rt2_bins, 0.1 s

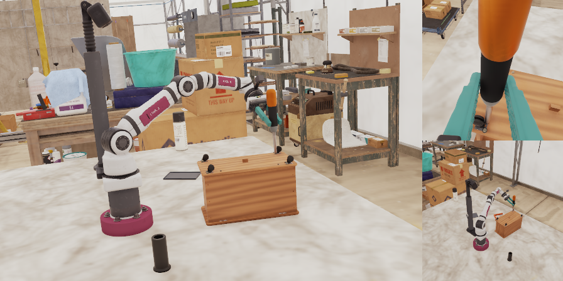R 530 -12 290, 9 -89 -45, -100 -9 -2, 29. Camera -60 -1504 608, 23 95 -22, 96 -25 -8

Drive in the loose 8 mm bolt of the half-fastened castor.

0 128 128 128 128 128 128 254
